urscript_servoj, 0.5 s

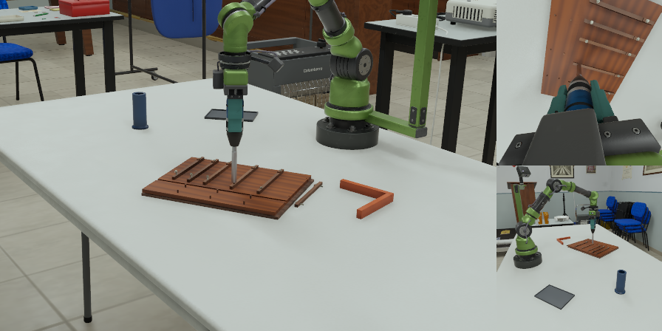R joints -11 36 11 73 -31 84 29, 482 154 161, 0 0 -100, -52 -85 -1, 37. Camera 1341 1396 598, -55 -76 -33, -81 58 2
servoj([-0.1903, 0.6262, 0.1912, 1.2775, -0.5460, 1.4736, 0.5050])
rq_move(154)

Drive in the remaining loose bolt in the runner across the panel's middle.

servoj([-0.1908, 0.6354, 0.1901, 1.2818, -0.5431, 1.4583, 0.5116])
rq_move(255)
